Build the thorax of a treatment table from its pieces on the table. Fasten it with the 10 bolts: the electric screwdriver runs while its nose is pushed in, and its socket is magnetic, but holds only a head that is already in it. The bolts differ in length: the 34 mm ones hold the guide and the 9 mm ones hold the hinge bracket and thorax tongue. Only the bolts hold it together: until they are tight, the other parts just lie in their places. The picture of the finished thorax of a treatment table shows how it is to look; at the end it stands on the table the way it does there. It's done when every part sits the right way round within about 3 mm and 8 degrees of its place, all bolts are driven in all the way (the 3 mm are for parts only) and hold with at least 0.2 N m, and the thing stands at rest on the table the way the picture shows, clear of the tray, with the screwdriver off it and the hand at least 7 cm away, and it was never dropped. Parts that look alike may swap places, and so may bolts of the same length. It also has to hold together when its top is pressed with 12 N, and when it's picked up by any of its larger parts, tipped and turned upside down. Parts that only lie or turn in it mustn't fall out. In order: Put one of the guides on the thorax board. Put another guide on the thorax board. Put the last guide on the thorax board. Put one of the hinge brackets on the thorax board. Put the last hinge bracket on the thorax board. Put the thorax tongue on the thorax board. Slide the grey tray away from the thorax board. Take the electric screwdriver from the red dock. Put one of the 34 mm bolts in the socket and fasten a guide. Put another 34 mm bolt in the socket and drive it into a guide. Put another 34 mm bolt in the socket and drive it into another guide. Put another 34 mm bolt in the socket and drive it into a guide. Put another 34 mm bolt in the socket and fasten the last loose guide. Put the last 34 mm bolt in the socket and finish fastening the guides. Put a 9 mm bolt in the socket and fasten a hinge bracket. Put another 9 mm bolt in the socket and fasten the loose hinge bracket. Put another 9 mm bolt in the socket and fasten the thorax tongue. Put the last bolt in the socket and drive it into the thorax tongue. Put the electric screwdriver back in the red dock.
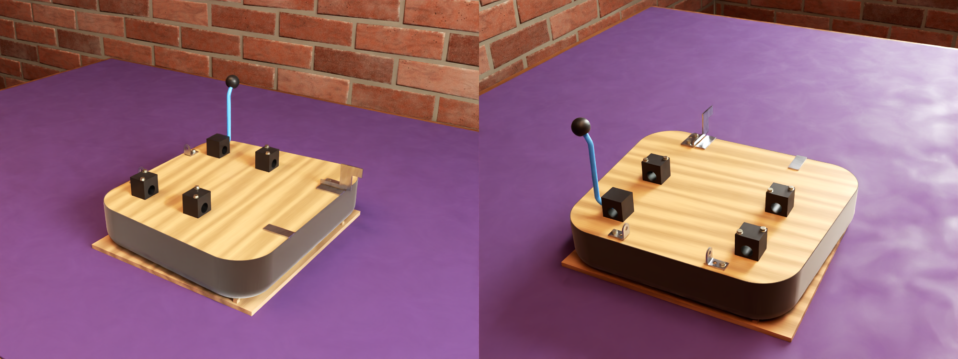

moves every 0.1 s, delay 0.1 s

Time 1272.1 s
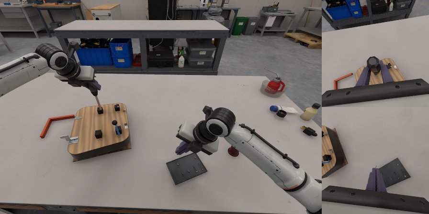C541 R518632331466590526584542465002e595595266 L422597395502579561600499497031e390549285

R493495502500513512500e504510485
R494496503500513512500
R494497503499513513500 L500506499
R493495504499513513500
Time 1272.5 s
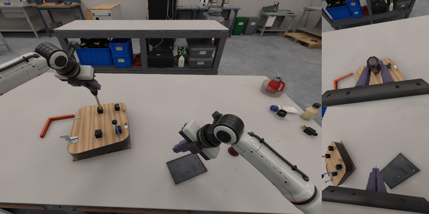C541 R515630332455583534565556449002e596599259 L422597394502579561600499497031e390548285

R493495503499512513500 L500506500
R493494503498511513500
R494494503498512514500
R494495503498512514500
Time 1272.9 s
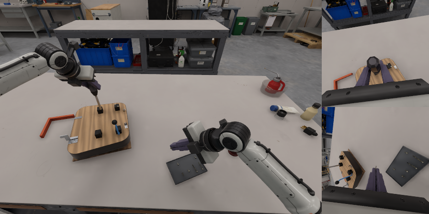C541 R512627333446573541542566437002e595603252 L422597394502579561600499497031e390549285

R494494503497511514500
R494493502497510514500 L500506499
R495494502497509515500
R495495503496509515500
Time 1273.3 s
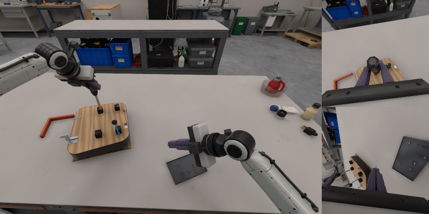C541 R510624334438562547516569429002e593607245 L422597394502579561600499497031e390549285

R494495503496509515500 L500506500
R494494502496509515500
R495493502495508515500 L501506499
R495493503495508516500 L501506499e500498500
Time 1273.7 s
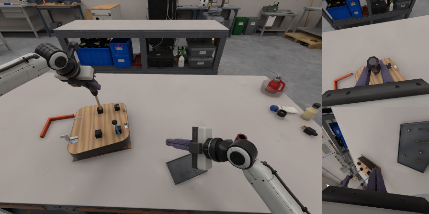C541 R507621335431551552490564424002e589611238 L422597394502579561600499498031e390549285

R496494503495508516500e493506486
R495494502495507516500
R494494502495505516500 L500506500
R495495502495505514500
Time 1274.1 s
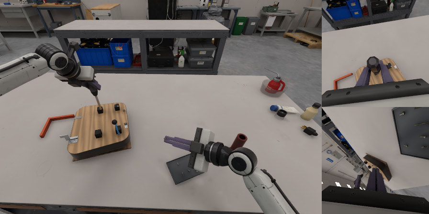C541 R505618336425537556468553421002e586613232 L422597394502579561600500497031e390548285

R496496501496504511500
R497497500498502508500 L500506499
R498499500499501504500
hold
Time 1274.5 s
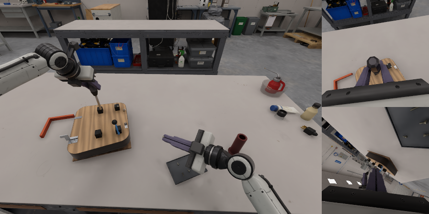C541 R504617336424530557458545421002e583615230 L422597394502579561600500497031e390548284

hold
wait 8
R500500501499500501500 L500504499
R499500501499501502500 L500498499
R498498501498501505500 L501492499
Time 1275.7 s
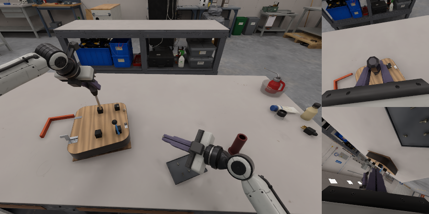C541 R504617336424529557457544421002e583615229 L422597394502579561600500497031e390548284

R497496501497502509500 L504487497499501500500
R496494500495503513500 L510481493498504501500
R496493500494503516500 L518481487497508501500e500488501
R495494501494503517500e489503493 L525484483496511501500
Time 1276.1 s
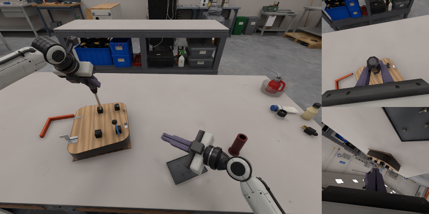C541 R502615336422521558449531420002e579615227 L425591392504580559600500493031e390545285

R496494502494503517500 L530487478496514502500
R497493502494502516500 L535489476496516502500e500493501
R497492501495501514500 L537488476496517501500
R497495500496500512500 L539489476496517501500
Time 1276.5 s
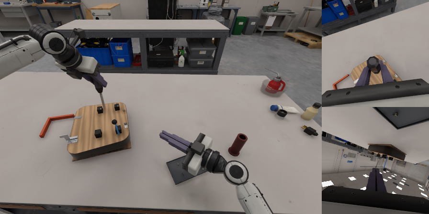C541 R500611337420506560441510420002e575617225 L439585382514584552596502471031e390541285

R498498500497500508500 L539489476496517501500
R499499500 L538489475497517500500
L537488474498517499500
R500500500500500500500 L536488473499518499500e504495503
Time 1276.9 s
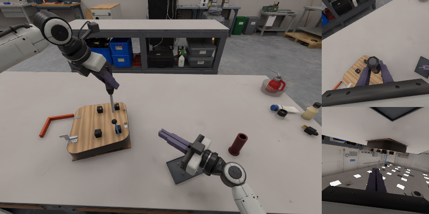C541 R500610337420500560440501420002e573617224 L456580371526587543585501447031e392540287

Re498497499 L537489472499518499500
L538488473499517498500
L538488474499517498500
L538489475500517498500
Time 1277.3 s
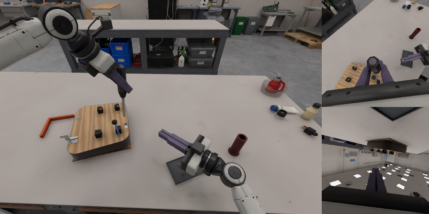C541 R500611337420500560440501420002e572617224 L473576359538587533568498426031e395539289

L539489477501517497500
L539489476502517496500
L537488474502517496500
L535489474503516496500
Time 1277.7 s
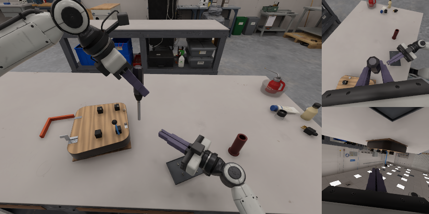C541 R500611337420500560440501420002e572617224 L491572348549584523546498411031e400540292

L533492477503515496500
L528497482502512496500
L519503488501508497500e504503502
L509506494501504498500
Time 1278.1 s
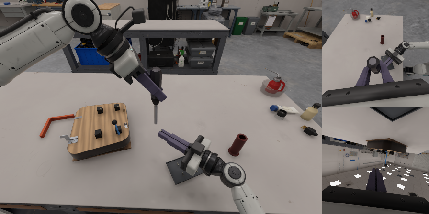C541 R500611337420500560440501420002e572617224 L504570339558580515526499404031e404541294

L503505498
L500503500
L499501500500500500500
hold
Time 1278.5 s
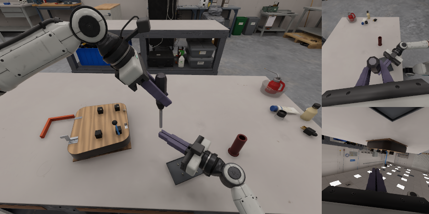C541 R500611337420500560440501420002e572617224 L506572338559580514524499403031e404543294

L500499500
hold
hold
R500500500500500500509
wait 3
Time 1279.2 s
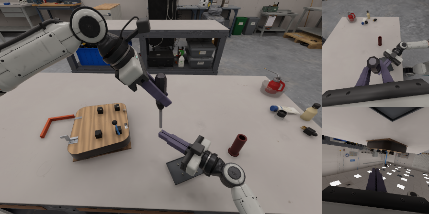C541 R500611337420500560440501420002e572617224 L506572338559580514524499403031e404543294

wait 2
R500499499500500500509
hold
R500500500
hold
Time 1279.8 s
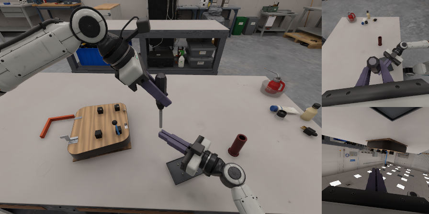C541 R500611337420501560440501420002e572617224 L506572338559580514524499403031e404543294

R500500500
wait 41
L500502499
L500508499
L500511499
L501510500
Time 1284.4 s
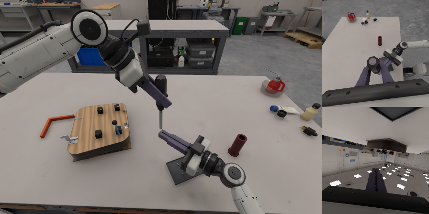C541 R500611337420501560440501420002e572617224 L506575338559580514524499403031e403545294

L500507500
L499503501
L498501501
L498501499
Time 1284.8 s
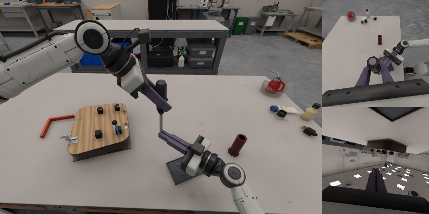C541 R500611337420501560440501420003e572617224 L506578338559579514524499403031e403546294

hold
L500500498
L501501499
hold
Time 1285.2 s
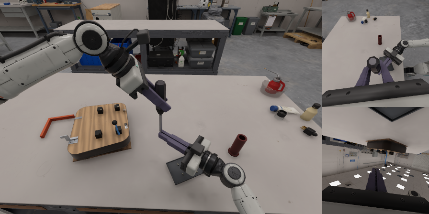C541 R500611337420501560440501420003e572617224 L506578338559579514524500403031e403546293

L501501500
R500498500 L501501501
L500500502
hold
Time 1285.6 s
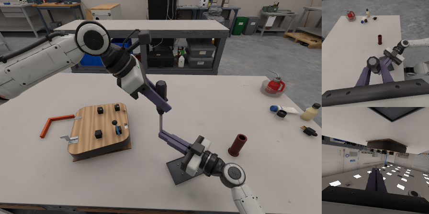C541 R500612337420501560440501420003e572617224 L506578338559580514524499403031e404546294

L499500501500496500500
L499501501501489500500
L499501502501484500500
L499500502500482500500
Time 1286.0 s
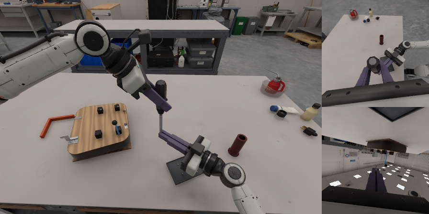C541 R500612337420501560440501420002e572617224 L506578339557579521535499406031e402545293

L499501502500482500500
L498501502500482500500
L498501502500482500500
L499502502500482500500e506492504
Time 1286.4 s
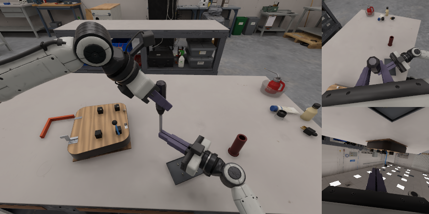C541 R500611337420501560440501420002e572617224 L505578340549579536560499420031e403543293

R500498500501500501500 L499502502500483500500
R500498500 L498501502500483500500
L498501501499482500500
L498501501499482500500
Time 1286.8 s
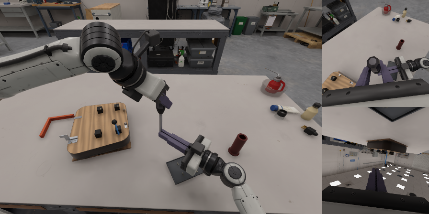C541 R500611337420501560440501420002e572617224 L504577341538579548579500439031e407539296

L498501501500482500500
L498501500500482500500
L498501500499482500500
L498501500499482500500
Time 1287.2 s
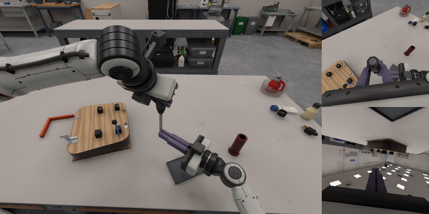C541 R500611337420500560440501420002e572617224 L503577342522579557593500463031e415537299

L498501500499482499500
L498501500499483499500
L497501500499483500500e520494504
Re499499500 L497500499500482500500
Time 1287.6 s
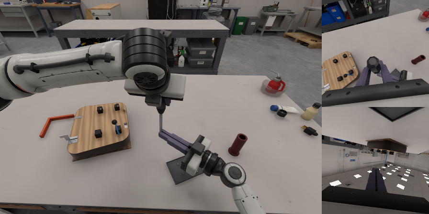C541 R500610337420500560440501420003e572618224 L501577342506579561600500490031e424535301

L498500499500488500500
L500500499499500500500
L500501499499505499500
hold
